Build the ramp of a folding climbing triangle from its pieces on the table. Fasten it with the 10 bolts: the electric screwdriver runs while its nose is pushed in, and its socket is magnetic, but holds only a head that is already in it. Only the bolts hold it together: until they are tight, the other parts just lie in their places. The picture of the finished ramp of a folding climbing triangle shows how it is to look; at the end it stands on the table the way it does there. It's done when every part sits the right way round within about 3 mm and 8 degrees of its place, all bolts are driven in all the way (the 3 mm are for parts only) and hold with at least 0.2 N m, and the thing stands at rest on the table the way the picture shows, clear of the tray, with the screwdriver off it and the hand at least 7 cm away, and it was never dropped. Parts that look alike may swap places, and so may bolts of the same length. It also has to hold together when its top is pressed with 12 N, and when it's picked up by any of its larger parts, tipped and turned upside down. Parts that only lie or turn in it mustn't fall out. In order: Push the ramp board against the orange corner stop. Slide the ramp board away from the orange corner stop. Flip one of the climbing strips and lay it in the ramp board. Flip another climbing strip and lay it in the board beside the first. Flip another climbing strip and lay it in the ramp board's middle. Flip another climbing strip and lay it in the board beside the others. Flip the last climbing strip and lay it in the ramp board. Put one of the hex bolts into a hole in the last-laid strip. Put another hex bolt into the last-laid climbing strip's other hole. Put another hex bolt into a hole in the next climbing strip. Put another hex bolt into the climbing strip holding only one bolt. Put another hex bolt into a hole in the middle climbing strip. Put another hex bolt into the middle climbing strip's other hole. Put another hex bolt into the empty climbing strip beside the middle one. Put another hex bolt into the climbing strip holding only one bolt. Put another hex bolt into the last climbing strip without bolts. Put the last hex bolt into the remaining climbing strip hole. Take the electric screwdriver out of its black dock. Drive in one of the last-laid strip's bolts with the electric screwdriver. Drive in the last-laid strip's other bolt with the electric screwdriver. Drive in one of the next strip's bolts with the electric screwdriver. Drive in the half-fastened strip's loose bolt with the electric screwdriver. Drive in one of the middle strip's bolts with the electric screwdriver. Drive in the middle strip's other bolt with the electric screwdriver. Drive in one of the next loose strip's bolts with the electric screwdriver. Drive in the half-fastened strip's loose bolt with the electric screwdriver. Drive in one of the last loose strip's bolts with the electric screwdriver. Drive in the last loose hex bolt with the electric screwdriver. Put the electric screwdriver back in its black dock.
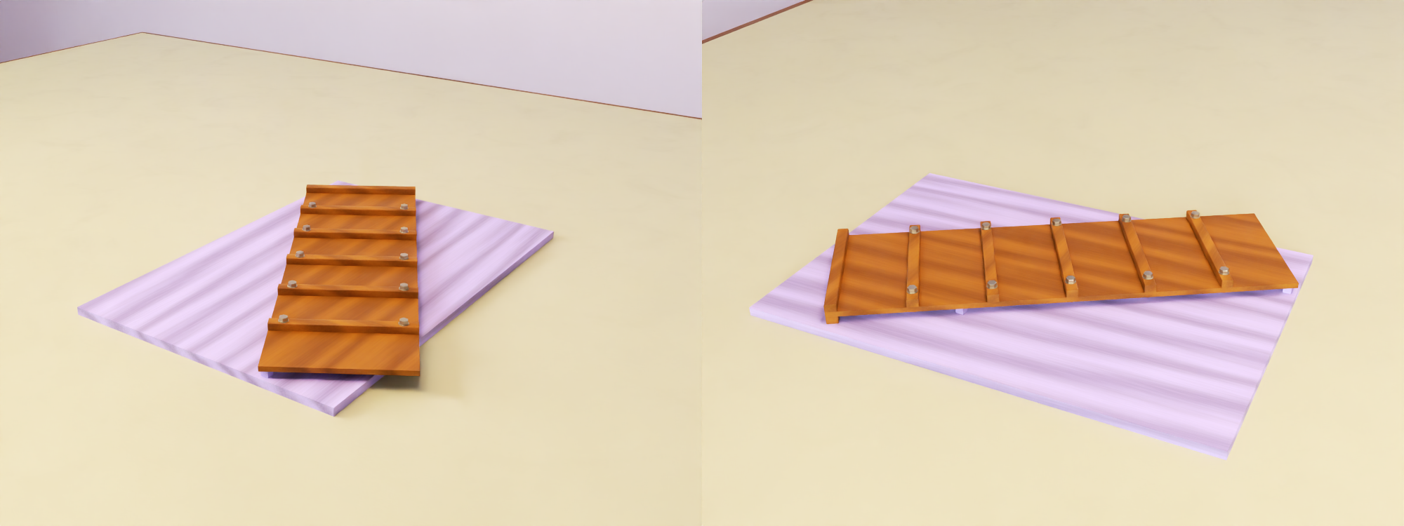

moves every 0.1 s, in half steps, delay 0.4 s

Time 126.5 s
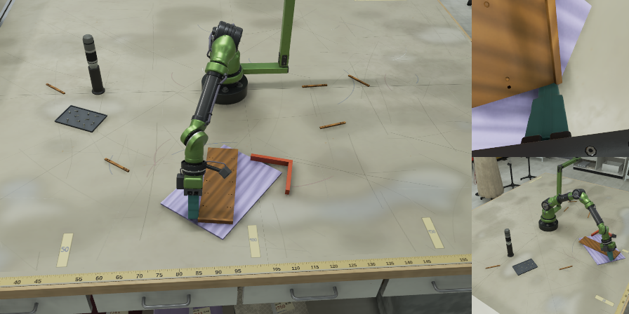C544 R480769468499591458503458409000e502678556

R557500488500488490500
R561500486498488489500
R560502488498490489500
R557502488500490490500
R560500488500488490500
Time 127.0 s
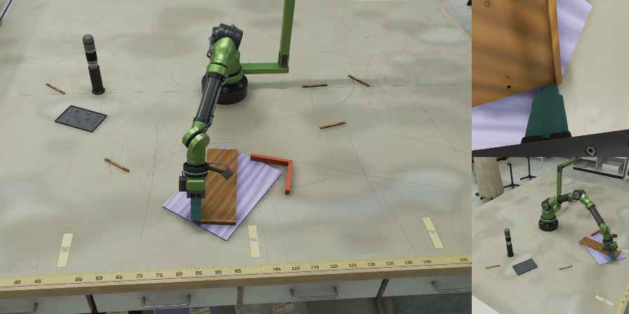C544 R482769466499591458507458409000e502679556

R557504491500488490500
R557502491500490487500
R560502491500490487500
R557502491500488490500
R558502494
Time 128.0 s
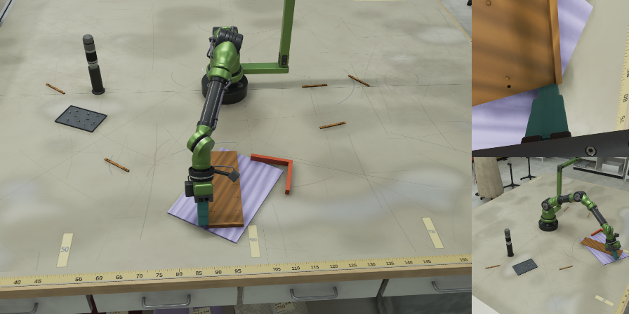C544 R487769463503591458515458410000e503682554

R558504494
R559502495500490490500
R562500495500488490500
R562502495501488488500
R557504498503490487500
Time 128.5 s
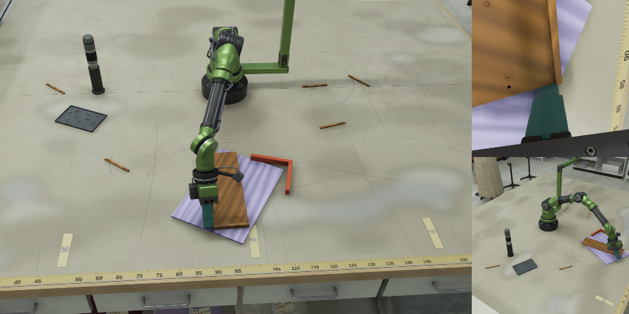C544 R491769460505591458519458411000e503684553

R561502496501488488500
R565502494501488488500
R562504497501490488500
R558502499501490488500
R562500497501488488500
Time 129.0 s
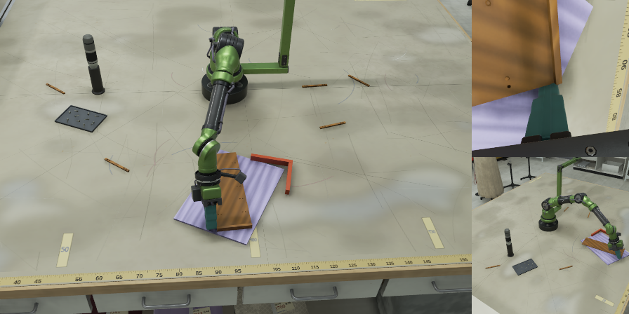C544 R493769459506591458522458412000e503685553

R565502497503488487500
R557506501504490488500
R563502500501490488500
R566502500501488488500
R563502500
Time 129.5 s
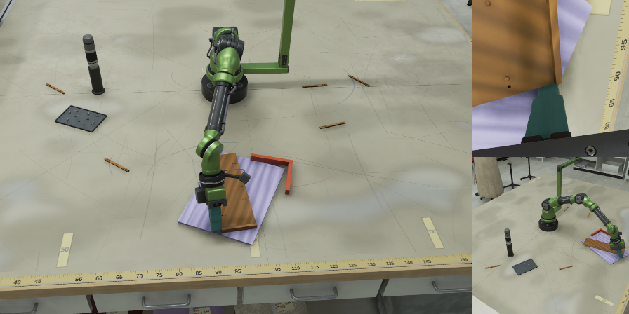C544 R497768457509590458527457414000e504686552

R560504503504490488500
R564504501503488487500
R567504501503488487500
R486502505502504501500
hold
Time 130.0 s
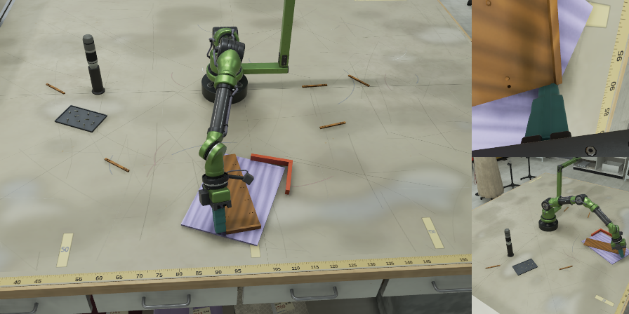C544 R499769456510591459530458415000e504688552

hold
hold
R500500500
hold
hold
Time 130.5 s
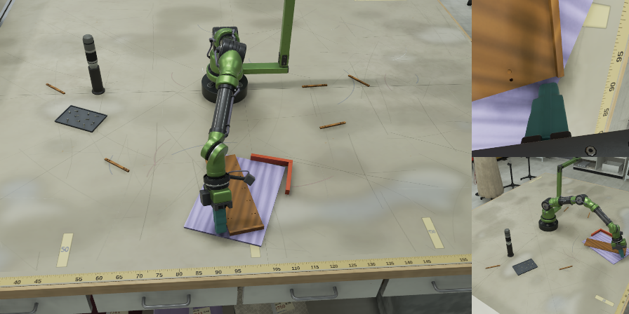C544 R499769456508591459531458415000e505688552

hold
hold
hold
hold
hold
hold
R500500500
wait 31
R503502502500504497500
R506502505502506494500
R509504504502508494500
R510502503502506494500
R510502503
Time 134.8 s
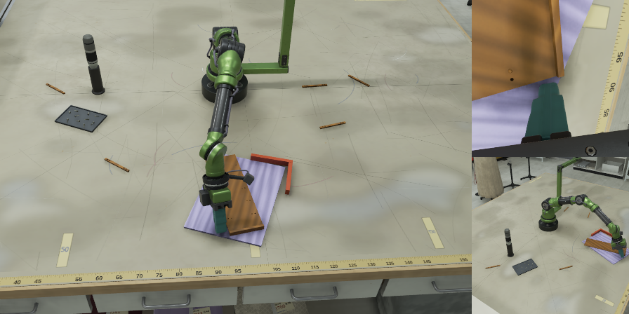C544 R500769456510591459531458415000e504688551

R512500501
R517500501
R522500501500500497500
R527500501500500497500
R530500500
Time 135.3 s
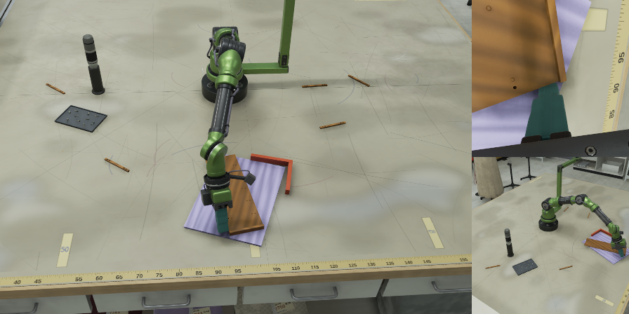C544 R501769457512591459524458413000e505688552

R534500501
R537500501
R540500500
R540500500
R543500500
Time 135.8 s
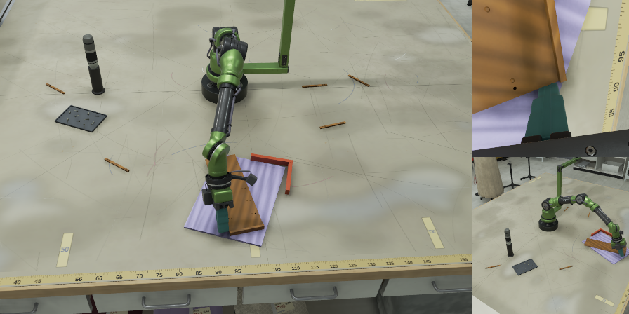C544 R501769457509591459524458412000e506687552

R546500500
R547500501
R548500499
R550500500
R553500500
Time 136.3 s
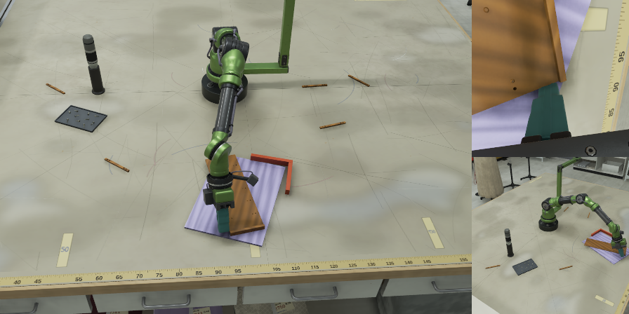C544 R502769457508591459524458412000e507687552

R553500500
R554500501
R554500501
R556502502
hold
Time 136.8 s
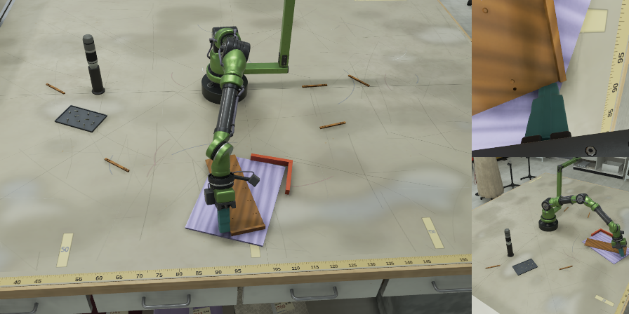C544 R502769457507591459524458412000e508688552

hold
R553502503
hold
hold
hold
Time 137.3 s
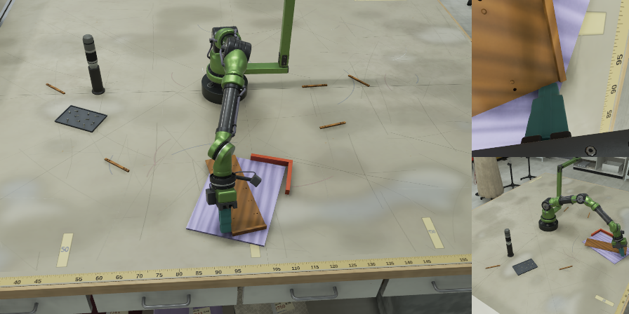C544 R503769456506591458524458412000e508688552

hold
hold
hold
hold
hold
hold
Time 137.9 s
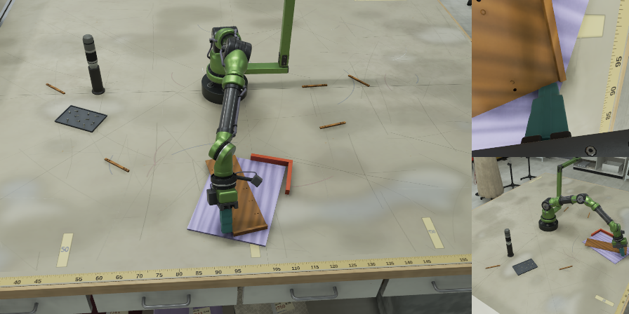C544 R504769456507591458524458412000e509688552

hold
hold
hold
hold
hold
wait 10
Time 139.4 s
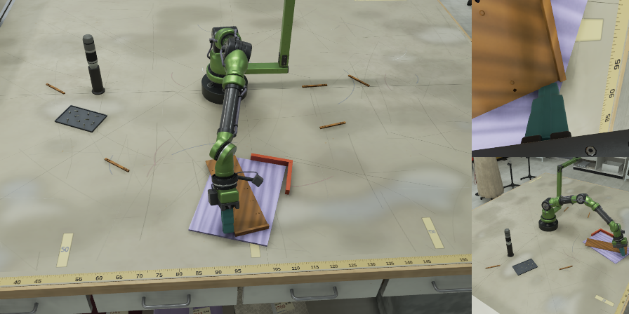C544 R505769456507590458524458413000e509688552

hold
hold
hold
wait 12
R507502500
R507502500501498498500
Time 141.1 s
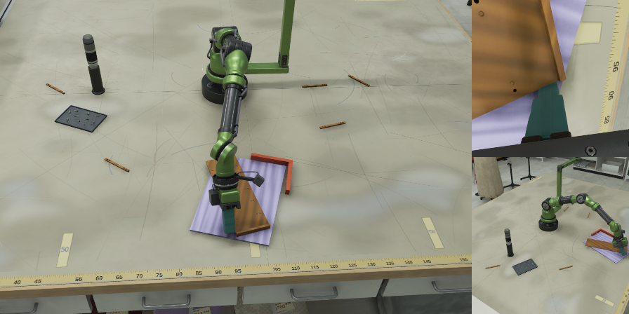C544 R505769456508590458524457413000e509688552

R506502499501496498500
R506502499
R507500498
R507500498500498500500
R506500499
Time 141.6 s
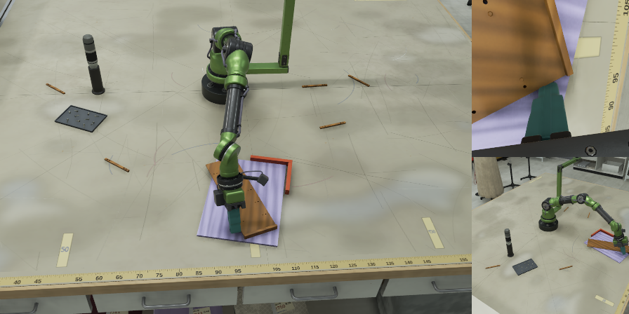C544 R509769456511591459524457413000e509688552

R506500499
R507500498500498500500
hold
R506500499
hold
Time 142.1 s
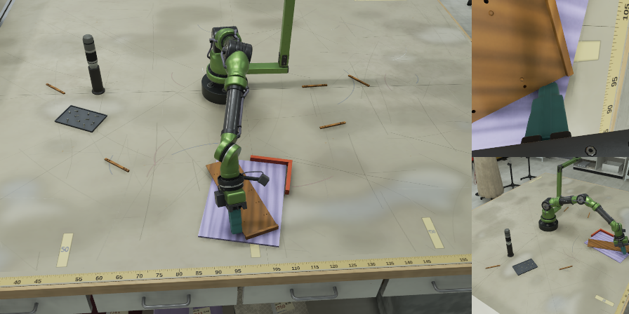C544 R510769456512591459525458413000e509689552

R506500499501498498500
R506500499
R506502499500498500500
R506502499
R506502499500498500500
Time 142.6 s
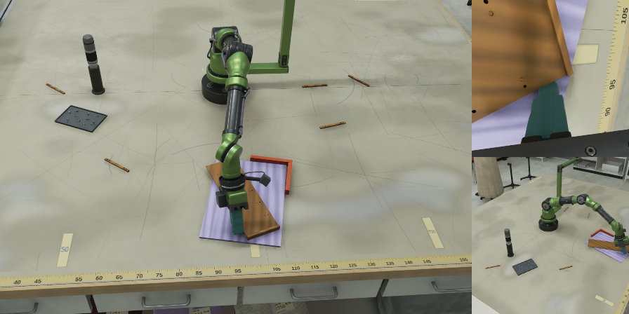C544 R511769455512591459526458413000e510689551

R506500499
R507500500
R508500499500498497500
hold
R510502500501498498500
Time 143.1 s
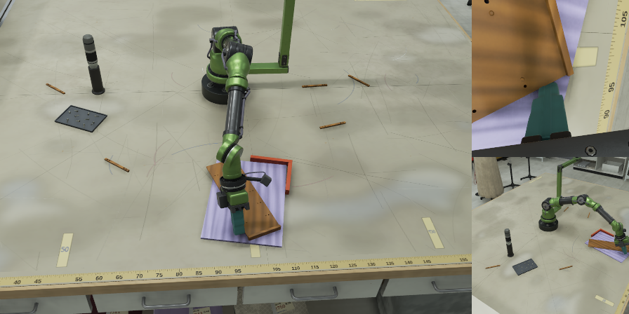C544 R512769455513591460527458414000e510690551

R510500500500498500500
R511500498
R513500500501496498500
hold
R512500501
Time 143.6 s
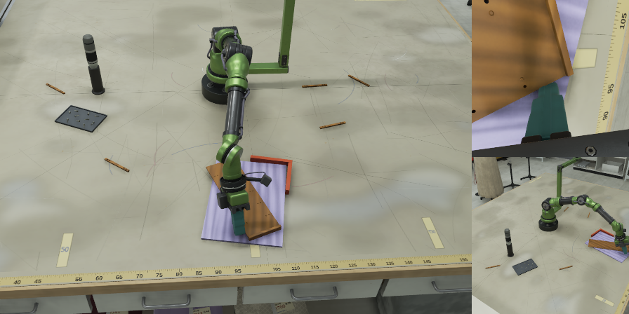C544 R512769455513591460528458414000e509691551

R513500500500498497500
R514500501
R514500501
R514500501501498498500
hold
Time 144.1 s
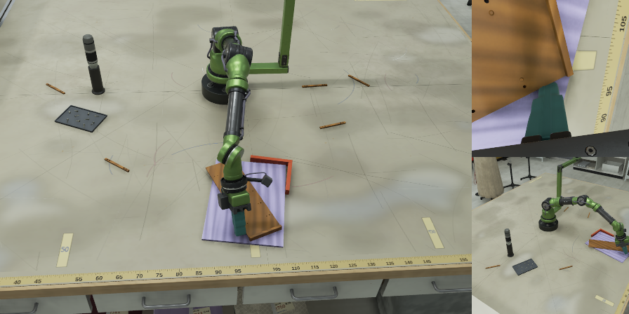C544 R513769454513591460530458414000e509691551

R513500503502496497500
R513502503
R516502502
hold
R516500502
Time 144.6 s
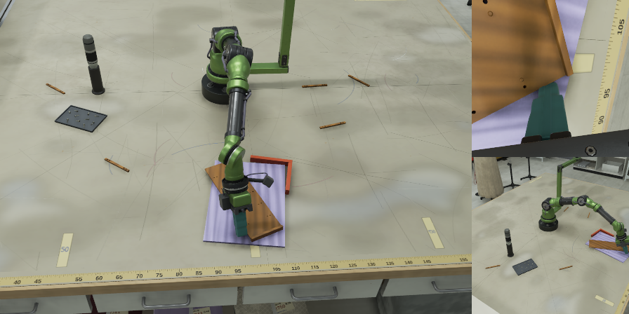C544 R514769454513590460531457415000e510692551

R515500504501496498500
R516500502
hold
R514502505
hold
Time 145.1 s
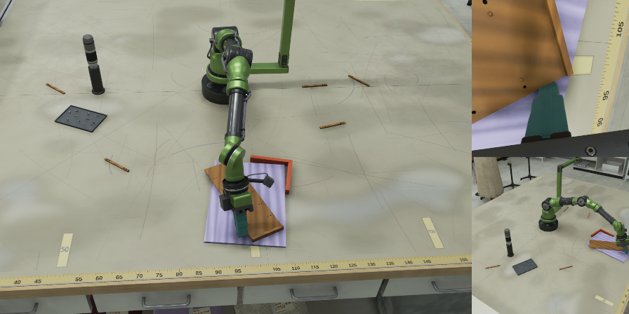C544 R514769453514591460531458415000e510693550

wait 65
R511500506
R509500504
R504496501
R500486500
R499472504502498497500
R500460513504498501500
R506460532511496506500
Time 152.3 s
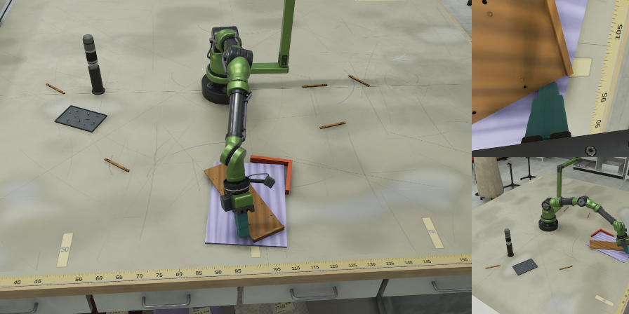C544 R515769453514590460533457416000e510693550

R520464553517494508500
R531474571522494511540
R538484585523492513540
R540494589526492512540
R542504590527492513540
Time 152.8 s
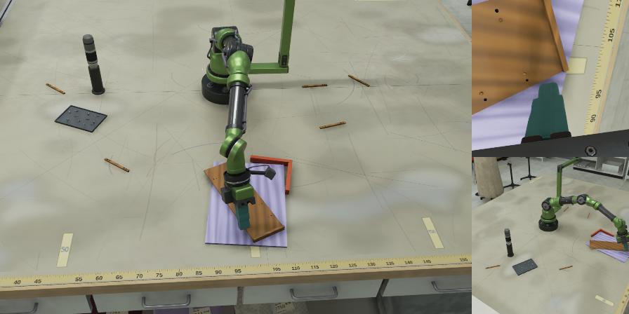C544 R516762456515592464535461415000e510688552

R540510586526492512540
R535514577523492510540
R525514559520494507536
R518512539514496505500
R510508523508498503500
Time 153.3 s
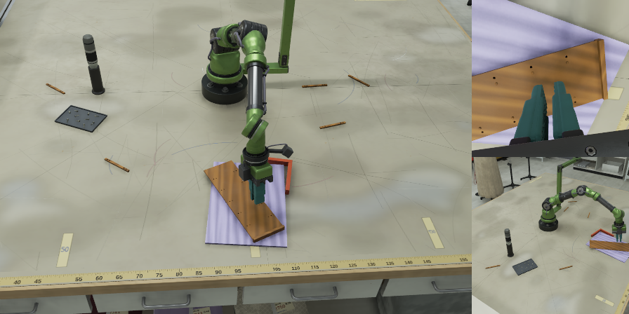C544 R526758478506599485543484411019e520677560

hold
hold
hold
hold
hold
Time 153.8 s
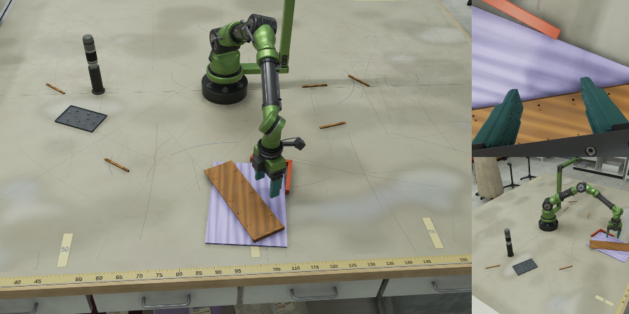C544 R532761492501600500548499412069e526675564

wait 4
R500504500
R501512498
R501522498
R500530497
R497532498
R492528497
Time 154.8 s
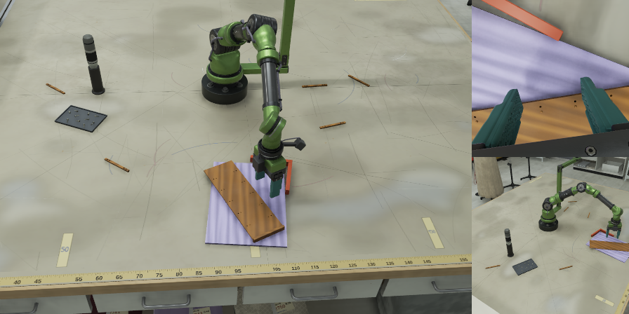C544 R532762492501600500548500412069e526675564

R486518495
R478510493
R465504493
R448502493
R434500490
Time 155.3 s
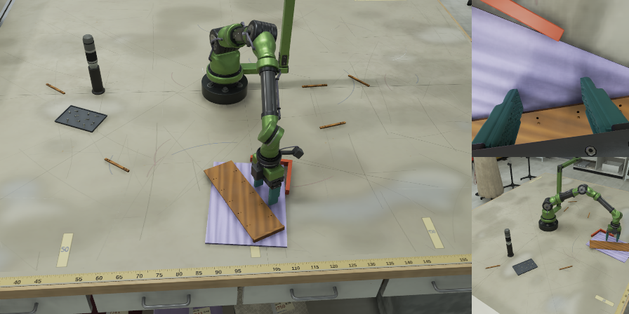C544 R531769491501600500548500412069e526678561

R427500490
R424500490
R426500491
R435500493
R446500494
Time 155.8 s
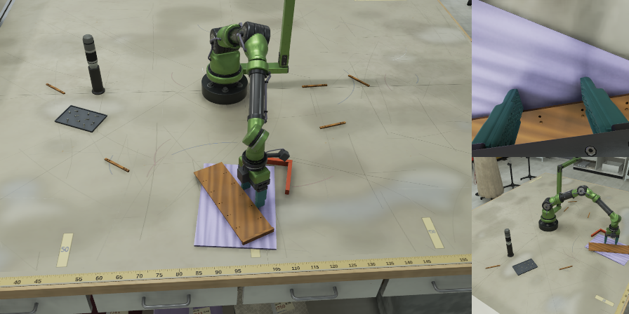C544 R520770489501600500548500413069e521679559

R461500495
R475500496
R487502497
hold
R496500499
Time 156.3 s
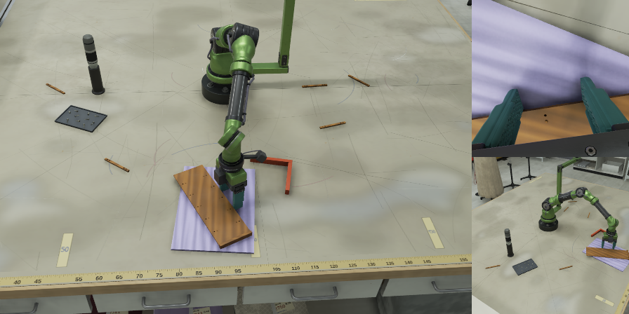C544 R505770487501600500549500413069e513679557

hold
hold
hold
hold
hold
hold
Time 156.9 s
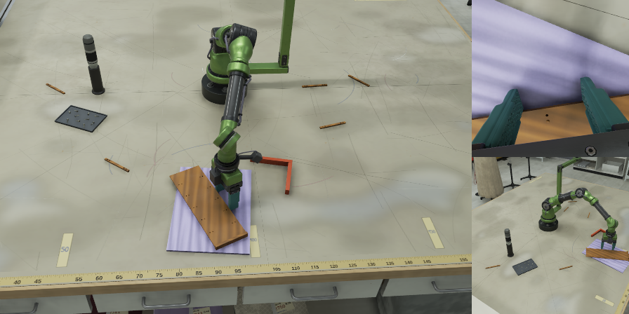C544 R503770487501600500548500413069e512679557

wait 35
R500496500
R503490500
R506478495498506499500
R510466487495512496500
R511460473490526493500
R512458458484542488500
R512466444481556483500
R511476433478564476488
R510486427479568471500
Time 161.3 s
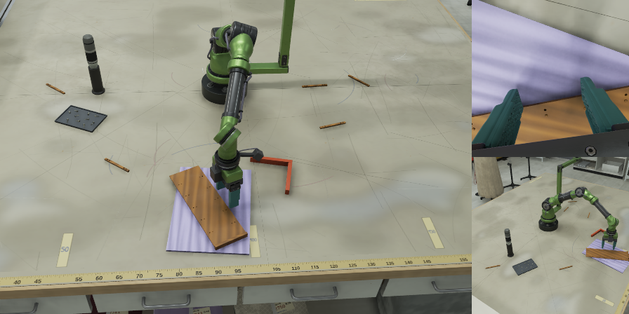C544 R504766486502600498545498410069e512678558

R510488424480568467500
R511492426482568464500
R511494426483566459500
R511500426487564455500
R510506424488562453500
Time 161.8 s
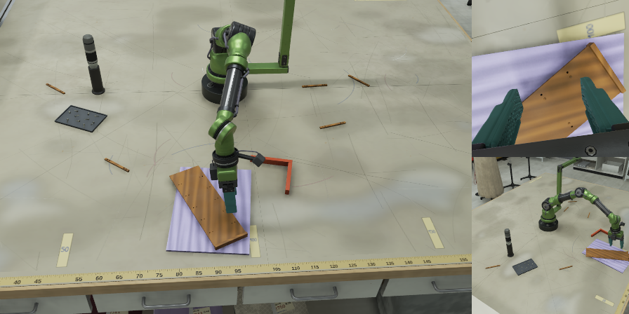C544 R507758471513597478493479403067e511679557

R509508432490556454500
R508508440492546458500
R506508456494532468500
R503506472496520479500
R503504487497510490500
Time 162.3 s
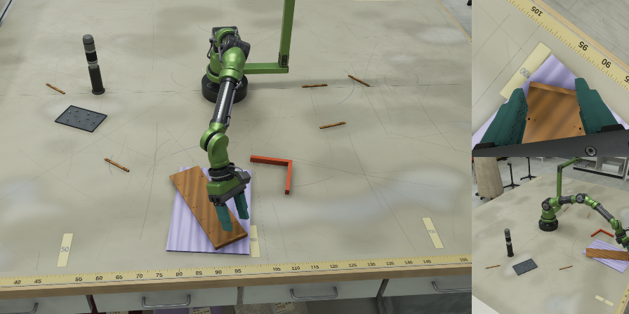C544 R510757451527584454432483429057e507688552

hold
hold
hold
hold
hold
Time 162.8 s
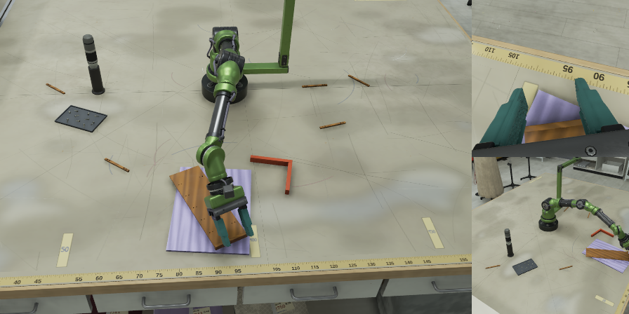C544 R511758441533574442413500451057e504696549

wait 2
R500502500
R500506500
R500514500
R498526499
R499534502
R498532503
R497526508
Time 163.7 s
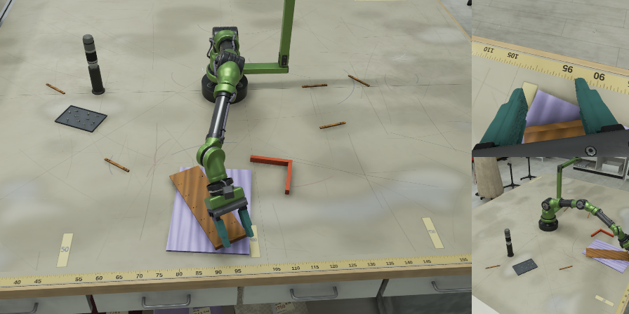C544 R511759440533574442413500451057e504696549

R492518514
R490508520
R485502529
R481502541
R473504552501500498500
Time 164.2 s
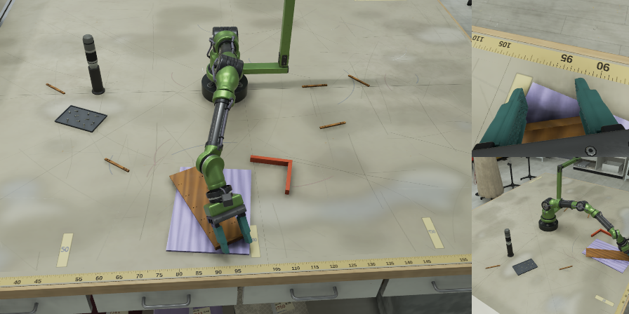C544 R511767442533574442413500451057e503699548

R468506561
R467506566
R467508566e478452526
R469508564
R469508564
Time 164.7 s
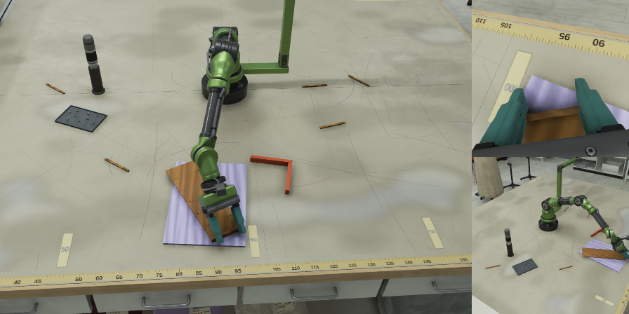C544 R506767451533573441413500451058e500688551

R469506564
R471506561
R475506549502500501500
R481506538
R488506526
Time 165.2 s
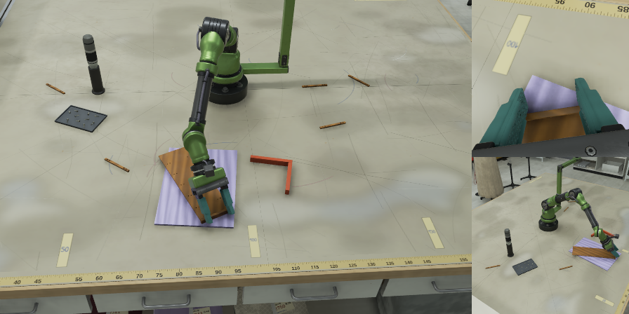C544 R499767468533573441413500451057e493675559

R491506516
hold
hold
hold
hold
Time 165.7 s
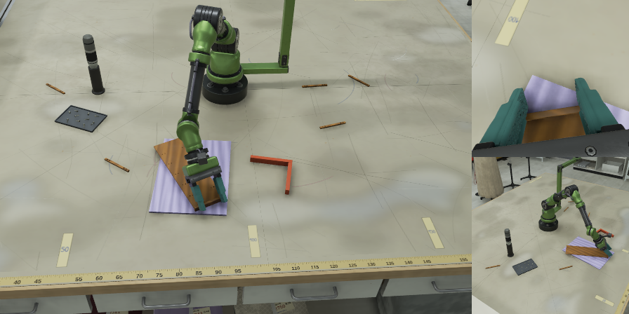C544 R494767477533573440413500451057e488669564

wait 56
R496506502
R497500500
R494490501
R488474503502498501500
R476462509500494500500
R456460522501490498500
R432466536501488498500
R416474547501486498500
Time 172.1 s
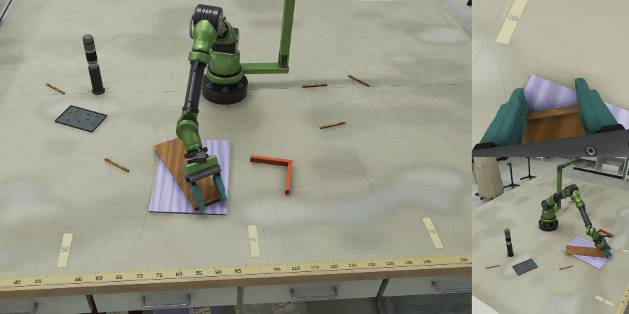C544 R494766478533574441413500451057e488668564

R404482553498484499500
R400488555498482499500
R400492555500482497482
R399496554500484497500
R398500555497484498500
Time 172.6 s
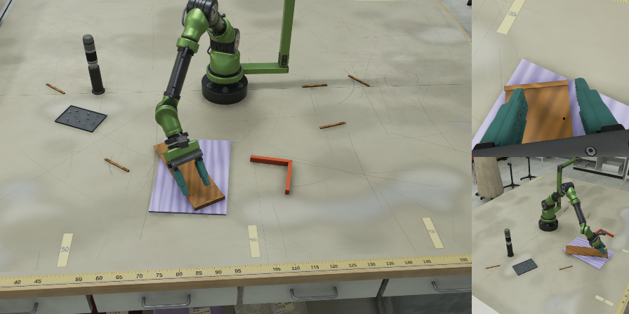C544 R480757485539574445417501444057e483663570

R401504558497482498500
R402504556498482496500
R403508554498484496500
R402512553497484498500
R400516555495484496500
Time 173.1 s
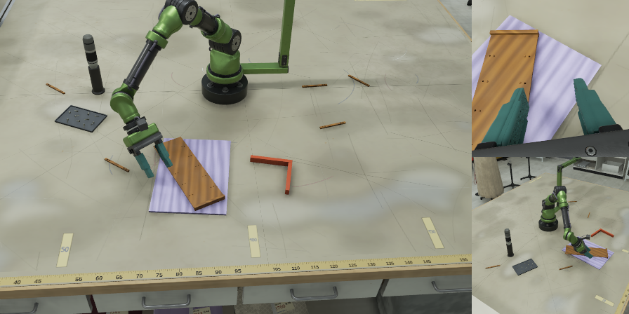C544 R453755500548572450427501431048e467667575

R404520553495486496500e436572514
R416520547495488496500e449574504
R434518537497490498500e464570498
R455514526498492499500
R475508513e487536497
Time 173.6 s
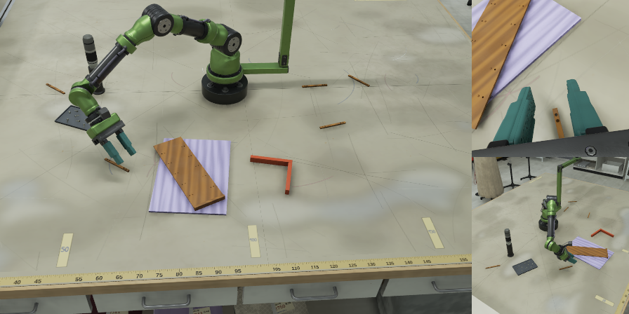C544 R426757515558569456439501421039e449679579

R488504506
hold
hold
hold
hold
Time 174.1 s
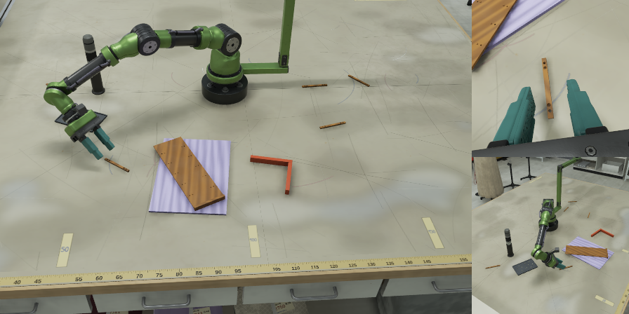C544 R410761524563567460446500416039e439695580

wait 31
R500500500498500499480
R502504501
R502510504500500500475
R500518507e503510492
R498524509
R501528508
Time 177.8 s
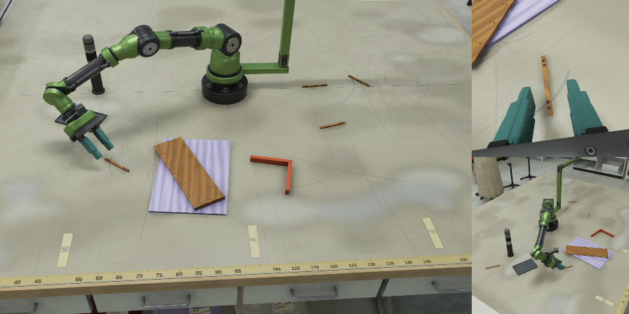C544 R410762524563567459446500416039e439696580

R502526507
R500520503
R499512502
hold
R500502500
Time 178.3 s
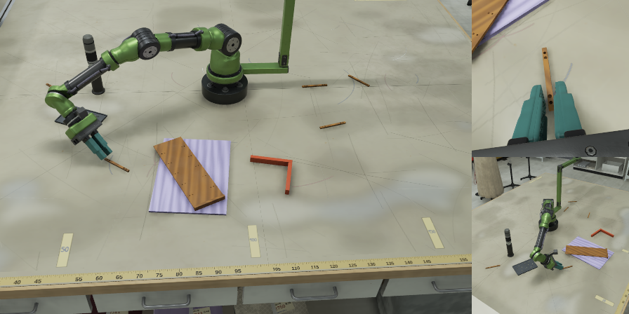C544 R410767526563566459446500416014e439698579

R500502500500500500485
hold
hold
hold
hold
hold
